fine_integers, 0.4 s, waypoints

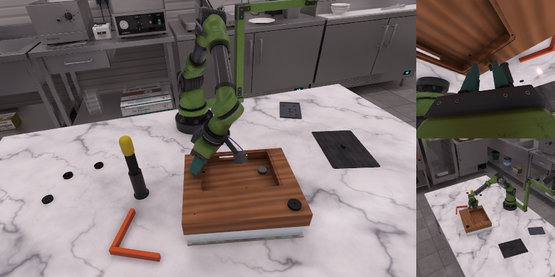R 421 -59 128, -26 -32 -91, 75 -66 2, 31. Camera 941 -127 592, -80 16 -58, 23 97 -5
42140,-5905,12775,26425,11777,-5594,3142

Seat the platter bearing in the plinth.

41856,-5836,11850,25613,11396,-7674,3079
